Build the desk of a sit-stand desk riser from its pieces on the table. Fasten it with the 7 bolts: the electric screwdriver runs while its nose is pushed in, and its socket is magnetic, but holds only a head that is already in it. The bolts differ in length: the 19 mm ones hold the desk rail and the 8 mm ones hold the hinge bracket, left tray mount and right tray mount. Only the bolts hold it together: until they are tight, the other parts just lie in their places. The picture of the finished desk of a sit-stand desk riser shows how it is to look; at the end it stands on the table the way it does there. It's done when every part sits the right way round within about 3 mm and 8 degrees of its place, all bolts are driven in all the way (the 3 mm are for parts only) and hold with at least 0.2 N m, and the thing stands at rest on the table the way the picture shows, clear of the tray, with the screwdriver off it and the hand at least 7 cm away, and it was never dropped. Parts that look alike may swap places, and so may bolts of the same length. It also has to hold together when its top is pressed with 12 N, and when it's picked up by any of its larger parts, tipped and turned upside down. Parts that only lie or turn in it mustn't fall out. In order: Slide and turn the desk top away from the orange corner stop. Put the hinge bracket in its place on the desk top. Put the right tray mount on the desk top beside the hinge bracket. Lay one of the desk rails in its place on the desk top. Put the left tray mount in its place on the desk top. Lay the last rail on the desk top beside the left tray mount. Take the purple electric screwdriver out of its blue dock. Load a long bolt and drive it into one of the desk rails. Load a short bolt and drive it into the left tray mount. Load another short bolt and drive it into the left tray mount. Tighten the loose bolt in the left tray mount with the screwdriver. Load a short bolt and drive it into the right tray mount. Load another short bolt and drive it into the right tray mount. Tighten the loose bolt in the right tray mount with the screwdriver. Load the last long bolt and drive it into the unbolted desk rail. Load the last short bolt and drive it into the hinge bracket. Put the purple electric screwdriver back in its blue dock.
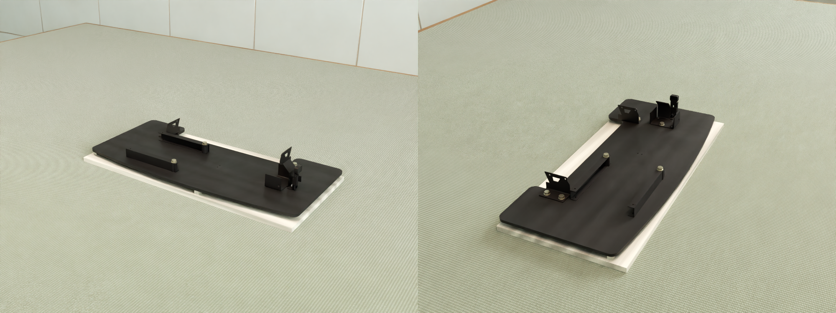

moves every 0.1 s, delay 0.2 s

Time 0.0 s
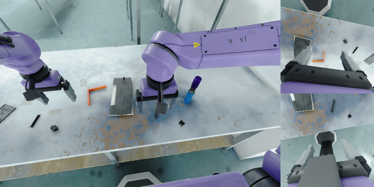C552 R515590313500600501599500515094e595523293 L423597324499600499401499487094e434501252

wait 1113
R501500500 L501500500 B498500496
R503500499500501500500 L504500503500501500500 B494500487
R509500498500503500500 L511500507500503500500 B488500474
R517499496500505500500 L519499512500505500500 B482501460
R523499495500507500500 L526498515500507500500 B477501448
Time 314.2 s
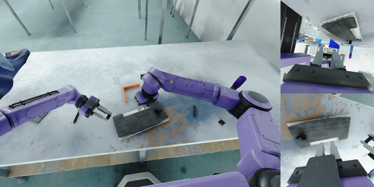C552 R503633338480598503413483454023e595587312 L463638327584543466537500593029e384579276

R480490489511457501500e488491507
R480490489512457500500
R479490490513458500500
R478490490514458500487
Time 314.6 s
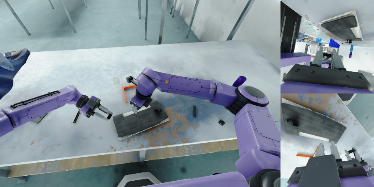C552 R496630334477597503448491415023e591584314 L464638327584542466537499593029e384580277

R478490490514458500500
R479490490515458500500
R479490490516459500500e488489506
R480491489517459500500 L500499500
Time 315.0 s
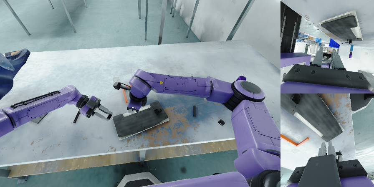C552 R490627331476597507492505400010e587580317 L464638327584542466537499593029e384580277

R479491489517459500500
R479490489517459500500
R479490489517459499500
R479490489517459500500
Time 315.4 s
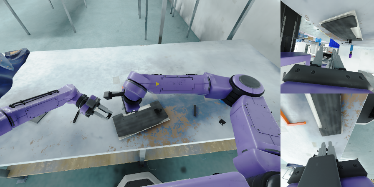C552 R484623328472595513535523409010e583575318 L464636327584542466537499593029e384579277

R479490490518459500500e490491503
R479493491517461500500
R479499494515466500500
R479507496511473500500 L500500500
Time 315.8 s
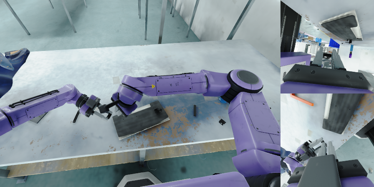C552 R477620324466592516570537439010e580571319 L464636327584542466537499593029e384579277

R482515499507483500500
R487517500
R492513501
hold
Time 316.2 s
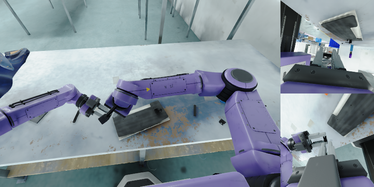C552 R472621323461591517583542464010e576571320 L464636327584542466537499593029e384579277

R499503500
hold
hold
hold
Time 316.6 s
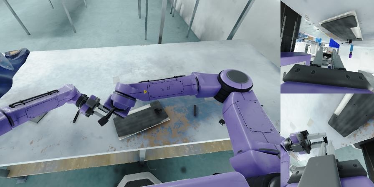C552 R470624324461590517584543467010e574572321 L464636327584542466537499593029e384579277

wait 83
R500501500
R499503501
R499506502499499499500
R498507503
R498507503
R497507502
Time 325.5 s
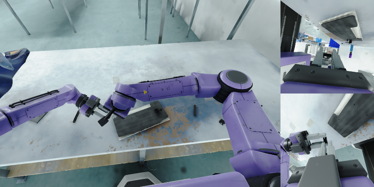C552 R470625324461591517584542467010e574572321 L464636327584542466537499593029e384579277

R497507501
R497507500
R497507501
R497507501
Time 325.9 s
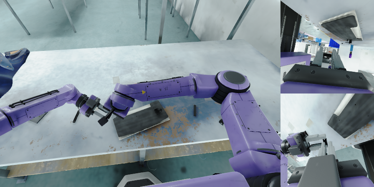C552 R469628325462591516585542467010e573573321 L464636327584542466537499593029e384579277

R497507502
R497507502
hold
hold
